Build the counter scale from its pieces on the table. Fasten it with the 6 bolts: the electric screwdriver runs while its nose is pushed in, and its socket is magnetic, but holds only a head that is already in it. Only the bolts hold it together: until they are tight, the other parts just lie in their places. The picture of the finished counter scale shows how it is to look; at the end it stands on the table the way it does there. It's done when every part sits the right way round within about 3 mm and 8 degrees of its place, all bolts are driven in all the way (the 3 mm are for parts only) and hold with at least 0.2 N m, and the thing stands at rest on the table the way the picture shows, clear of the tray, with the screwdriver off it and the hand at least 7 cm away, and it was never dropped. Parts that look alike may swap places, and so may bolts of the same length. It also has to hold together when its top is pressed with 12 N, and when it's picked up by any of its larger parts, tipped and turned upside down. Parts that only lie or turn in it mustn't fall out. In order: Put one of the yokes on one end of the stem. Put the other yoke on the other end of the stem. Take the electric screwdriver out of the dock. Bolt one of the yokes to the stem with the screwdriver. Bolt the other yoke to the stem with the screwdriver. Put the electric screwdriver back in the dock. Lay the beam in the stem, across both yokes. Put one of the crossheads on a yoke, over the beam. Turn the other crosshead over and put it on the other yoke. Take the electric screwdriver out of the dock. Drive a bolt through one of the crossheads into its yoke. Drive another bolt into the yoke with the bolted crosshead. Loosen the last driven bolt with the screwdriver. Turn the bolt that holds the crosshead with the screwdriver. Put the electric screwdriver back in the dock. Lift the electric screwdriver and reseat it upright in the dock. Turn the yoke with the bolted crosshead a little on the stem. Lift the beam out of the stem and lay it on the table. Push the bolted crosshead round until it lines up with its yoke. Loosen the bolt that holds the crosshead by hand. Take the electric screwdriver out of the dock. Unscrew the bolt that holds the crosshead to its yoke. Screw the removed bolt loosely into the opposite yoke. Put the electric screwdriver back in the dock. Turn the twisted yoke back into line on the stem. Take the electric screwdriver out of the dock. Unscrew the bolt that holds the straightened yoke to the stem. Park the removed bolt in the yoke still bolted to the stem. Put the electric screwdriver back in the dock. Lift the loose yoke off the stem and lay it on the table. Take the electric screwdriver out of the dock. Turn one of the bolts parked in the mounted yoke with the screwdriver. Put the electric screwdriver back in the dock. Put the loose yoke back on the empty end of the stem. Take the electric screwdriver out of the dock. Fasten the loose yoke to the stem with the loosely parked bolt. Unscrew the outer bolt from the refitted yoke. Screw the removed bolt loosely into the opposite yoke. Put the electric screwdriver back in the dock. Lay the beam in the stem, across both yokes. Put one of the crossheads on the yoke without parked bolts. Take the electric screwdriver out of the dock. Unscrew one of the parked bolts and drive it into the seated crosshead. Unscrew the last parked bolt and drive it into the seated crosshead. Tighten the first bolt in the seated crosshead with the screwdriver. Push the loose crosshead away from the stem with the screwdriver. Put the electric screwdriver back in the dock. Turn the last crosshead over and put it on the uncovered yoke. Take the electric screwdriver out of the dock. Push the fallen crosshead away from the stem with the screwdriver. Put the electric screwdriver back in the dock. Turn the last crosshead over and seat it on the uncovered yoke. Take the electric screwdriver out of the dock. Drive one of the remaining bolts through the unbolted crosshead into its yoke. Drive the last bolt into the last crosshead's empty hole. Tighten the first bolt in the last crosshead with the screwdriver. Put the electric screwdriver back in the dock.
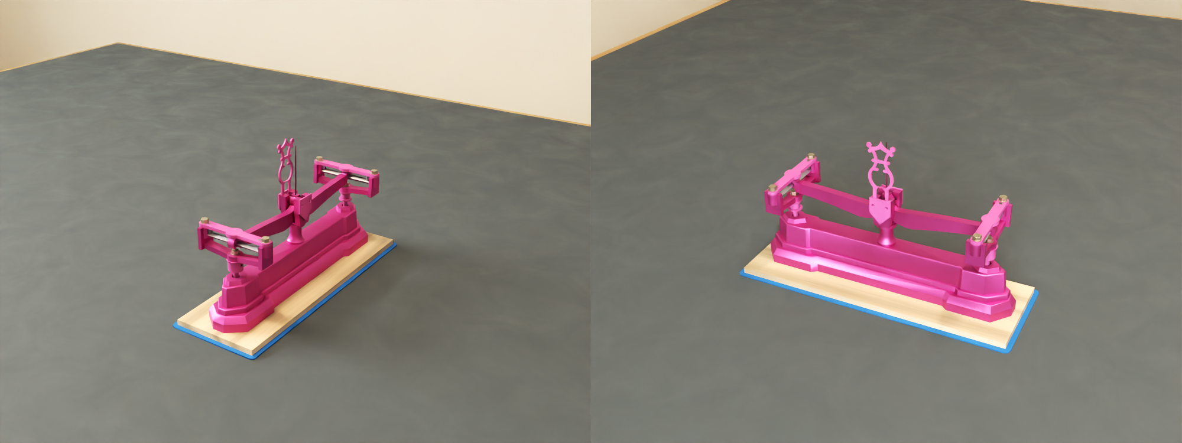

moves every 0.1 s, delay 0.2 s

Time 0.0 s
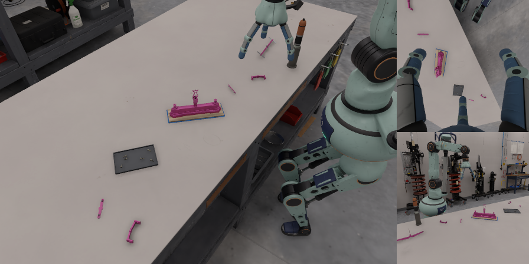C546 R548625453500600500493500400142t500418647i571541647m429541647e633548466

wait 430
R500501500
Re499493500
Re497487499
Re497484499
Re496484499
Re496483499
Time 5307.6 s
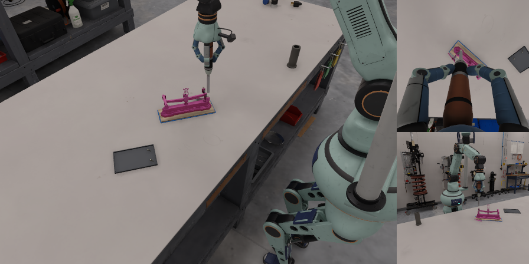C546 R505652475501600500406500466023t500475644i514507642m485507643e573554435

R500500502500533500500t499528484
R501500501501533501500t499528484
R501500501501533501500t499529483
R501499501500533500500t499529483
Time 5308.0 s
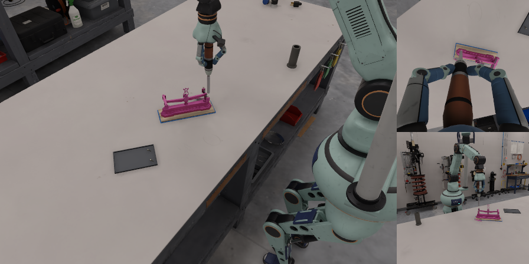C546 R505652476500600500401500516023t500475644i514507642m485507643e573554435

R501500502500533500500t499528484
R501500502500533500500t499528484
R501500501500533500500t499528484
R502500501500533500500t499529483
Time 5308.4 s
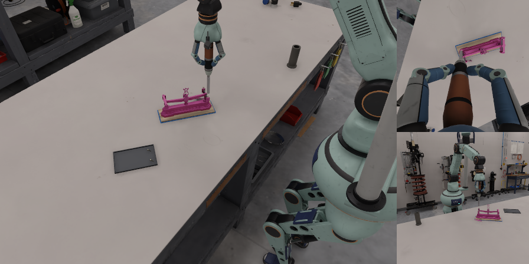C546 R505652477500600501421500562023t500475644i514507642m485507643e573554435

R502500501500532500500t499529483
R502500501500533500500t499528484
R502500501500533501500t499528484
R502500501500532501500t499528484
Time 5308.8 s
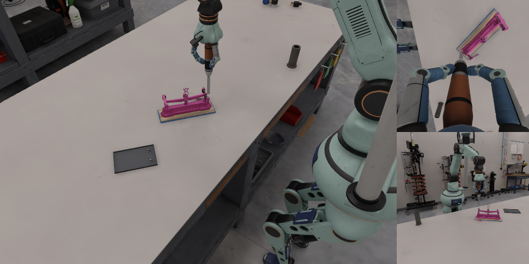C546 R506653477500600501461500592023t500475644i514507642m485507643e573554436

R502500500500533500500t499529483
R502501500500533500500t499529483
R501501500500533500500t499528484
R502500500500533500500t499528484
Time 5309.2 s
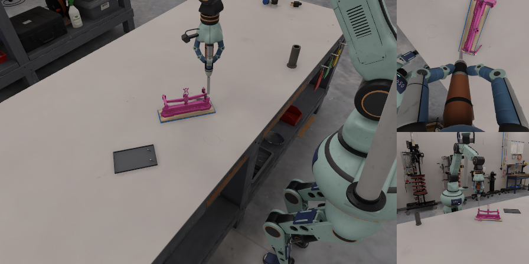C546 R506653477500600501510499599023t500475644i514507642m485507643e574554436

R502500499500533500500t499528484
R502500499500532500500t499529483
R502500499500532500500t499529483
R501500499500532500500t499528484
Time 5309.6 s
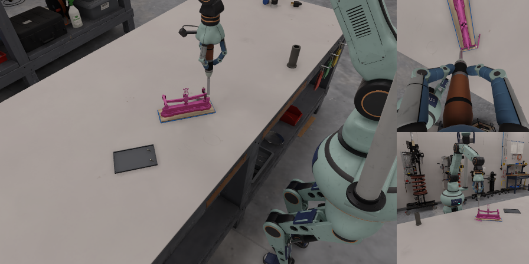C546 R507654477501600501552499585023t500475644i514507642m485507643e574553436

R501500498500533500500t499528484
R501500498500533500500t499528484
R501500498500533500500t499529483
R501500498500531500500t499529483
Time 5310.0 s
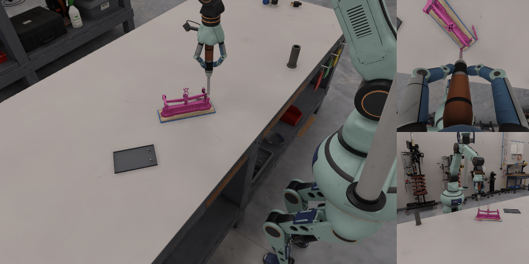C546 R508654477501600500590499544023t500475644i514507642m485507643e574553435

R501501498500528500500t499528484
R500500498500523500500t499528484
R500500499500516500500t499528484
R500499499501509500500t499529483
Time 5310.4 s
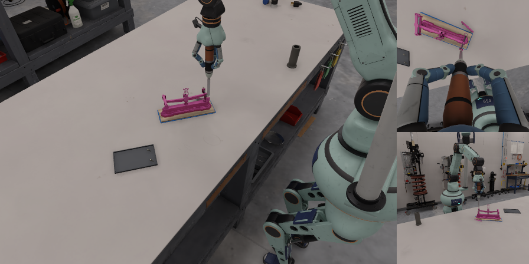C546 R508655476501600500600499501023t500475644i514507642m485507643e574553435

Rt499529483
R501499500500501501500t499528484
Rt499528484
R500499500t499528484
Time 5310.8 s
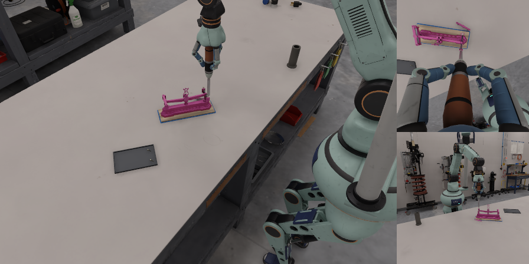C546 R508655476501600501599499489023t500475644i514507642m485507643e574553435

Rt499529483
Rt499529483
Rt499528484
Rt499528484
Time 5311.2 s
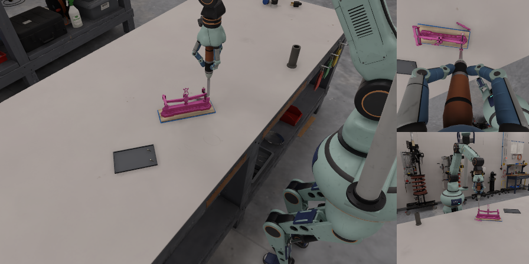C546 R508655476500600500599500489023t500475644i515507642m485507643e574553435

Rt499528484
Rt499529483
Rt499529483
Rt499528484
Rt499528484
Rt499529484
Rt499529483
Rt499528484i487485490
Rt499528484
Rt499529483
Rt499529483
Rt499528483
Rt499528484
Rt499529483
Rt499529483
Rt499529483
Rt499528483
Rt499528483
Rt499529483
Rt499529483
Rt499529483
Rt499529484
Rt499529484
Rt499529483i487485489
Rt499529483
Rt499529484
Rt499528484
Rt499528484
Rt499529483
Rt499529483
Rt499529484
Rt499528484
Rt499528484
Rt499529483m518478483
Rt499529483
Rt499529484
Rt499528484
Rt499528484
Rt499529484
Rt499529484
Rt499528484
Rt499528484
Rt499529484
Rt499529483
Rt499528484
R500500500t499528484
R500501501t499529484
R500502501t499529484
R500502501t499528484
R500503500t499528484
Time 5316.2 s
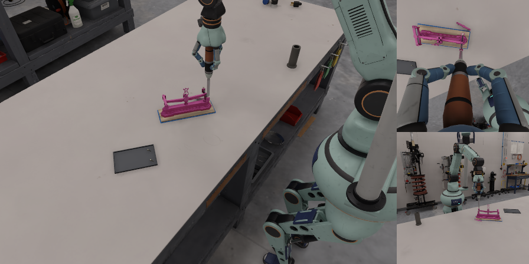C546 R508655476500600500599500489023t500475644i515507642m485507643e574553435

R500499500t499528484
Rt499528484
Rt499529484
Rt499529484
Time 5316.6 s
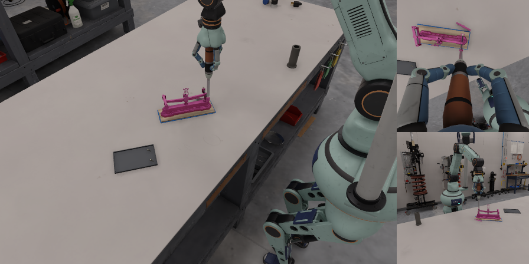C546 R508656476500600500599500489023t500475644i515507642m485507643e574553435

Rt499528484
Rt499528484
Rt499528484
Rt499529484
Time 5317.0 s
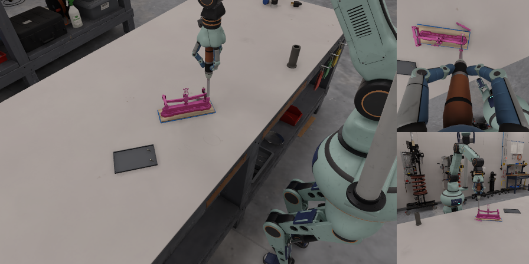C546 R508656476500600500599500489023t500475644i515507642m485507643e574553435

Rt499529484
Rt499528484
Rt499528484
Rt499528484
Rt499529484
Rt499529484
Rt499528484
Rt499528484
Rt499528484
Rt499529484
Rt499529484
Rt499528484
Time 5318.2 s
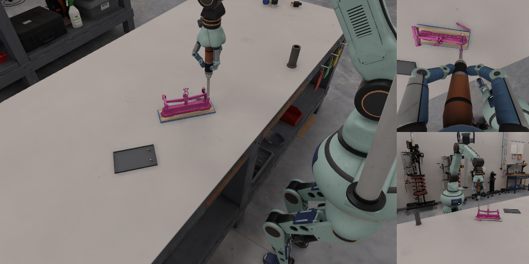C546 R508656476500600500599500489023t500475644i515507642m485507643e574553435

Rt499528484
Rt499528484
Rt499529484
Rt499529484
Rt499528484
Rt499528484
Rt499528484
R500498500t499529484
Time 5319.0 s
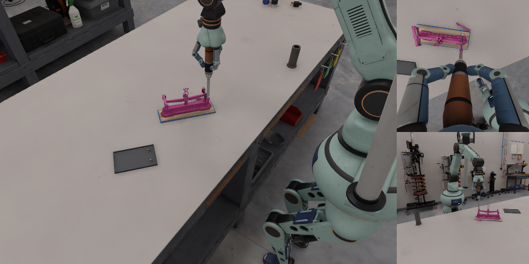C546 R508656476500600500599500489023t500475644i515507642m485507643e574553435

R500497500t499529484
Rt499528484m518479483
R500499499t499528484
R500500499t499528484
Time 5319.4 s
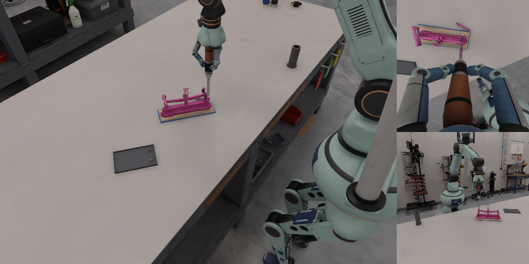C546 R508655476500600500599500489023t500475644i515507642m485507642e574553435

R500501500t499529484
R500502500t499529484
R500502500t499528484
R500499500t499528484
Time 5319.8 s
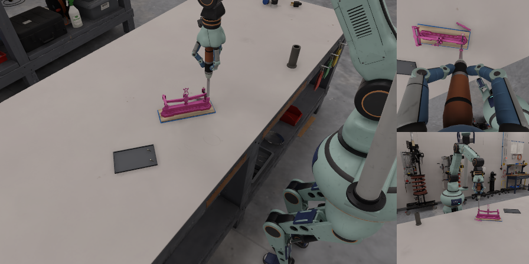C546 R508656476500600500599500489023t500475644i515507642m485507642e574553435

Rt499528484
Rt499529484
Rt499529484
Rt499528484
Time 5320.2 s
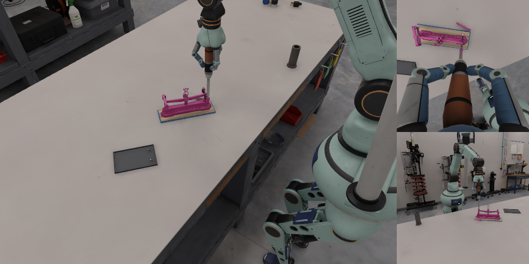C546 R508656476500600500599500489023t500475644i515507642m485507642e574553435

Rt499528484
Rt499529484
Rt499529484
Rt499528484
Rt499528484
Rt499529484
Rt499529484
Rt499528484
Rt499528484
Rt499529484
Rt499529484
Rt499528484
Rt499528484
Rt499529484
Rt499529484
Rt499528484
Rt499528484
Rt499529484
Rt499529484
Rt499528484
Rt499528484
Rt499529484
Rt499529484
Rt499528484
Rt499528484
Rt499529484
Rt499529483
Rt499528484
Rt499528484
Rt499529484
Rt499529484
Rt499528484
Rt499528484
Rt499529484
Rt499529483
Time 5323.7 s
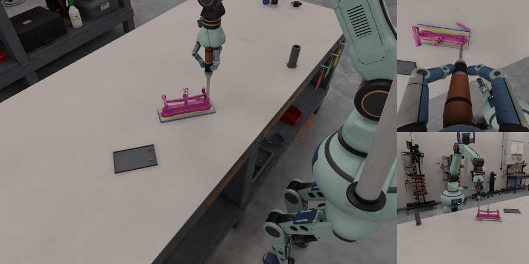C546 R508656476500600500599500489023t500475644i515507642m485507642e574553435

Rt499528484
Rt499528484
Rt499529484
Rt499529483
Rt499528484
Rt499528484
Rt499528484
Rt499529483
Rt499529483
R501498500t499528484
R501497500t499528484
Rt499528484
Rt499529483
R500500501t499529483
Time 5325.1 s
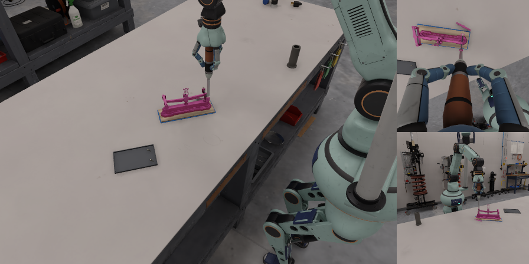C546 R508655476500600500599500489023t500475644i515507642m485507642e574553435

R500501501t499528484
R500501500t499528484
R500502499t499528484
R500502499t499528484
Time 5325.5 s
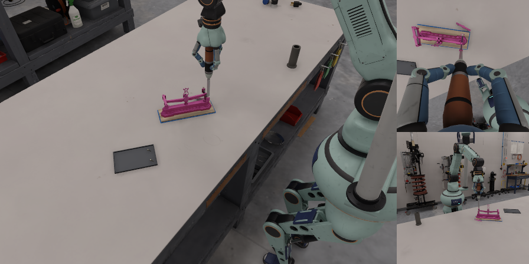C546 R508656476500600500599500489023t500475644i515507642m485507642e574553435

R500499500t499528484
Rt499528484
Rt499529483
Rt499529484
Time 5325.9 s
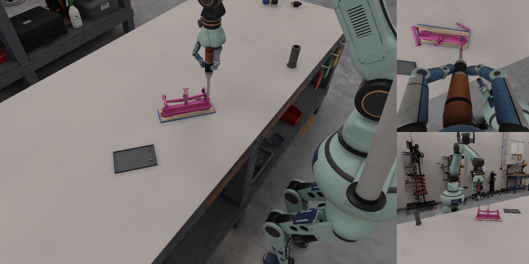C546 R508656476500600500599500489023t500475644i515507642m485507642e574553435

Rt499528484
Rt499528484
Rt499528484
Rt499529484
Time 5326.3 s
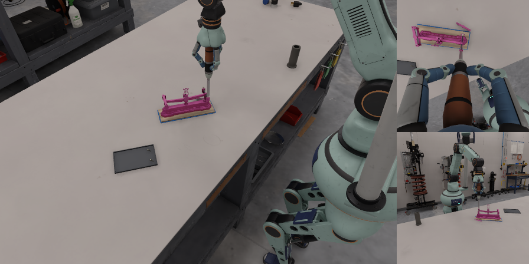C546 R508656476500600500599500489023t500475644i515507642m485507642e574553435

Rt499529484
Rt499528484
Rt499528484m519479483
Rt499528484
Rt499529484
Rt499529484
Rt499528484
Rt499528484
Rt499528484
Rt499529484
Rt499529484
Rt499528484
Rt499528484
Rt499528484
Rt499529484
Rt499529484
Rt499528484
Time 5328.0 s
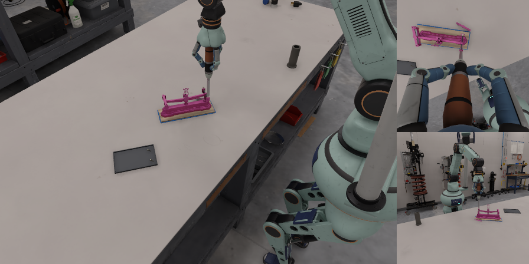C546 R508656476500600500599500489023t500475644i515507642m485507642e574553435

Rt499528484
Rt499528484
R500498500t499529484
R500497500t499529484
R500497499t499528484
Rt499528484
R500500499t499528484
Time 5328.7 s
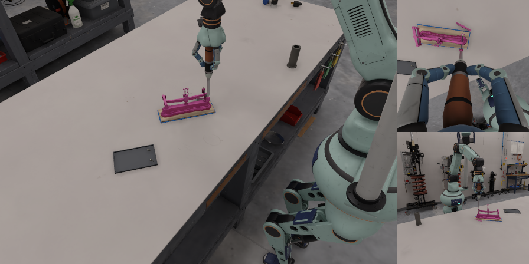C546 R508655476500600500599500489023t500475644i515507642m485507642e574553435

R500501500t499529484
R500502500t499529484
R500502500t499528484
R500499500t499528484
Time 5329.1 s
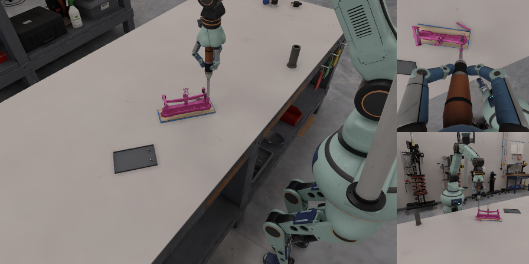C546 R508656476500600500599500489023t500475644i515507642m485507642e574553435

Rt499528484
Rt499529484
Rt499528484i486486489
Rt499528484
Rt499528484
Rt499529484
Rt499529484
Rt499528484
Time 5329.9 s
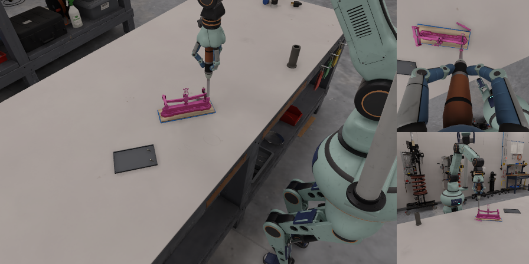C546 R508656476500600500599500489023t500475644i515507642m485507642e574553435

Rt499528484
Rt499528484
Rt499529484
Rt499529484
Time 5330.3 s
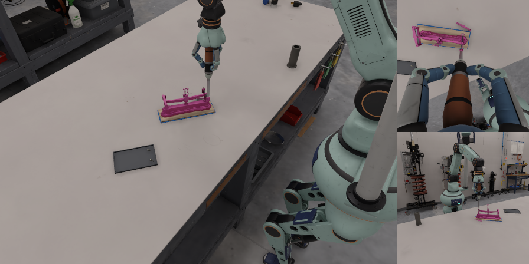C546 R508656476500600500599500489023t500475644i515507642m485507642e574553435

Rt499528484
Rt499528484
Rt499528484
Rt499529484
Rt499529484
Rt499528484
Rt499528484
Rt499528484
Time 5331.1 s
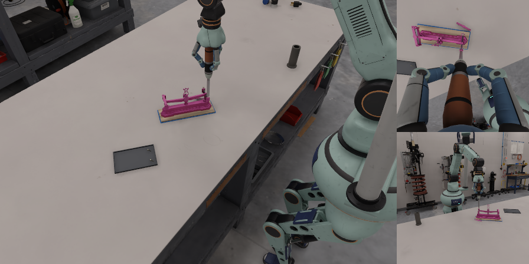C546 R508656476500600500599500489023t500475644i515507642m485507642e574553435

Rt499529484
Rt499529484
Rt499528484
Rt499528484
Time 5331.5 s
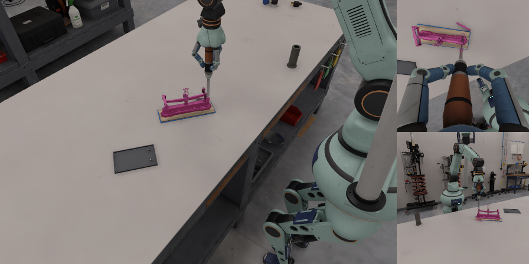C546 R508656476500600500599500489023t500475644i515507642m485507642e574553435

Rt499528484
R500499500500498500500t499529484
R500500500500491500500t499529484
R500501501500481500500t499528484
R501501501500469500500t499528484
R500501502500460500500t499528484
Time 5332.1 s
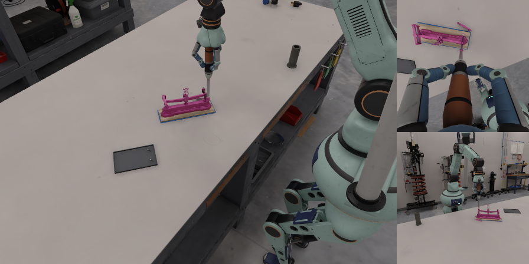C546 R508656476500600500600500499023t500475644i515507642m485507642e574553435

R499500502500456500500t499528484
R499500502500456499500t499528484
R499500502500456500500t499529484
R498501502500455500500t499528485
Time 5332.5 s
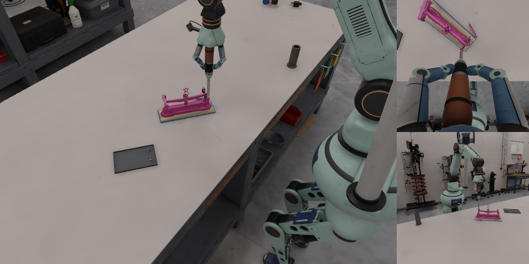C546 R508656477500600500583499556023t500475644i515507642m485507642e573554436

R498501501500455500500t499528484
R498501501500456500500t499528485
R497501501500456500500t499529484
R497500500500455500500t499529484
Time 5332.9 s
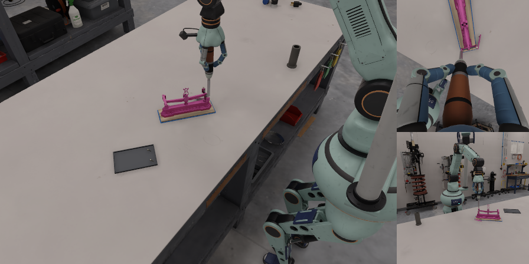C546 R507656477500600501530499596023t500475644i515507642m485507642e573554436

R497501499500456500500t499528484
R498501499500456500500t499528484
R498501499500456500500t499528484
R498501499500456500500t499529484
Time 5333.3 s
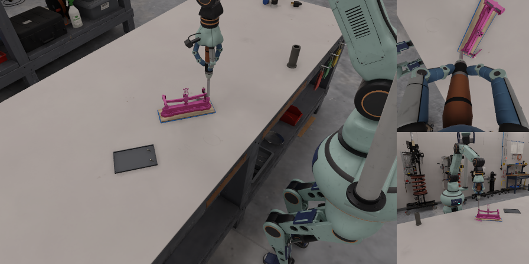C546 R506656477500600501463499593023t500475644i515507642m485507642e573554436

R498501499500456500500t499528484
R499501498500455500500t499528484
R500500498500456500500t499528484
R500500498500456500500t499529484
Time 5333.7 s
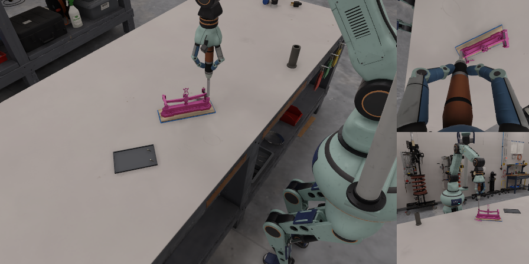C546 R505656477499600500413499549023t500475644i515507642m485507642e572554436

R500500498500456500500t499529484
R500500497500456499500t499529484
R500500497500456499500t499528484
R501500498500455500500t499529484
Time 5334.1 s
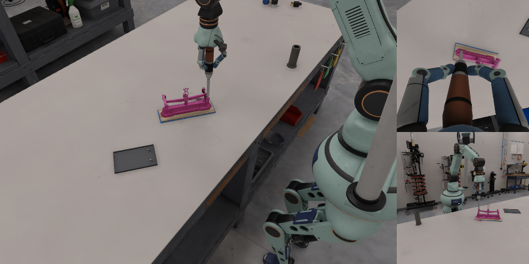C546 R505656476499600499401499483023t500475644i515507642m485507642e572554436

R502499498500456500500t499529484
R502498498500457500500t499528484
R501499498500456500500t499529484
R502499499500455499500t499528484
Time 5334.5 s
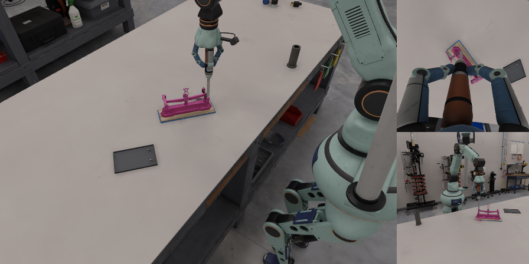C546 R506656475500600499434499425023t500475644i515507642m485507643e573554436

R502499499500455499500t499528484
R502499499500458500500t499528484
R502499500500467500500t499528484
R502499500500477500500t499528484
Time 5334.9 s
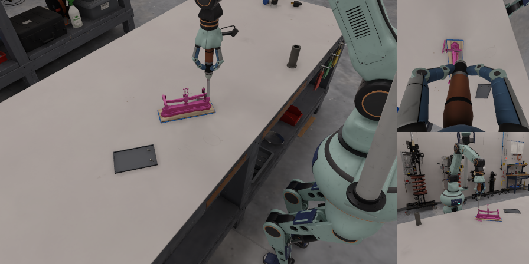C546 R506656475501600499487499401023t500475644i515507642m485507642e573554436

R501499500500489500500t499528484
R500499500500497500500t499528484
Rt499528484
Rt499528484
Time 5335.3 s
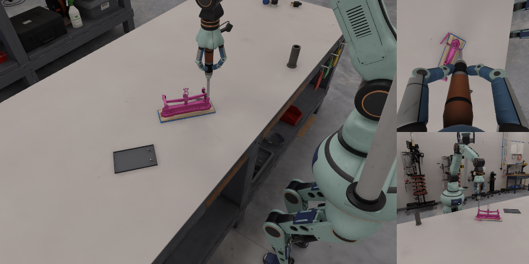C546 R507656475501600499523499403023t500475644i515507642m485507642e573554435

Rt499528484
Rt499528484
Rt499528484
Rt499528484
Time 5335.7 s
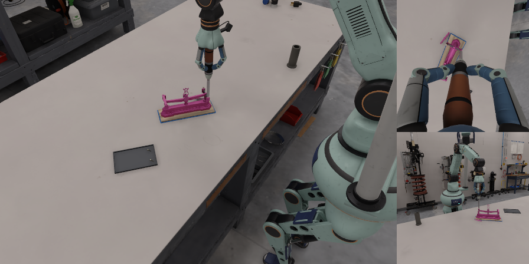C546 R507656475501600499523499403023t500475644i515507642m485507642e573554435

Rt499528484
Rt499528484
Rt499528484
Rt499528484
Rt499528484
Rt499528484
Rt499528484
Rt499528484
Rt499528484
Rt499528484
Rt499528484i486486488
Rt499528484
Rt499528484
Rt499528484
Rt499528484
Rt499528484
Rt499528484
Rt499528484
Rt499528484
Rt499528484
Rt499528484
Rt499528484
Rt499528484
Rt499528484
Rt499528484
R500498499t499528484
R500497499t499528484
